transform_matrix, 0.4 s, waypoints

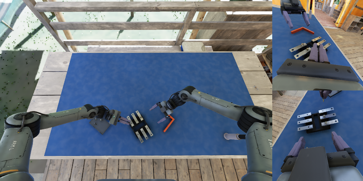R 343 -140 108, -38 64 -67, 86 50 -1, 94. L 292 56 116, -30 -91 -27, -95 31 4, 8. Base. Head 0 68. Camera 217 0 903, 37 0 -93, 0 -100 0
right matrix: -0.331 0.865 -0.378 0.343 0.580 0.502 0.642 -0.140 0.745 -0.006 -0.667 0.108; gripper: 0.094
left matrix: -0.048 -0.951 -0.305 0.292 -0.267 0.306 -0.914 0.056 0.963 0.038 -0.268 0.116; gripper: 0.008
base: 0.000 0.000 0.000
head: 0.000 1.187

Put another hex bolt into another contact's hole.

right matrix: -0.331 0.865 -0.377 0.343 0.579 0.502 0.642 -0.141 0.745 -0.006 -0.667 0.108
left matrix: -0.050 -0.949 -0.312 0.294 -0.158 0.316 -0.936 0.040 0.986 0.002 -0.166 0.091; gripper: 0.005
